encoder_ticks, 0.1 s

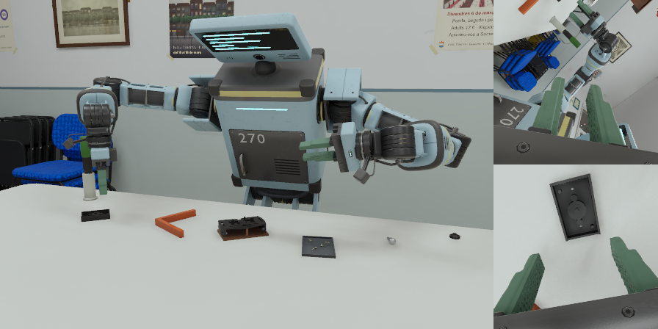R joints 143 70 -121 109 -86 78 88, 464 -399 94, 0 1 -100, -78 -62 0, 70. L joints 76 63 -43 105 149 -65 -135, 463 199 234, -8 -98 -15, 49 -18 85, 24. Torso joints 354. Base. Camera 1408 363 397, -93 -31 -20, -32 95 0
3678,2848,671,3293,1072,2937,3052,70,2916,2770,1557,3238,3745,1305,516,24,354,0,0,2048

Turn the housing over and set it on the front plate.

3658,2863,663,3290,1047,2919,3040,70,2916,2770,1557,3238,3745,1304,516,24,353,0,0,2048
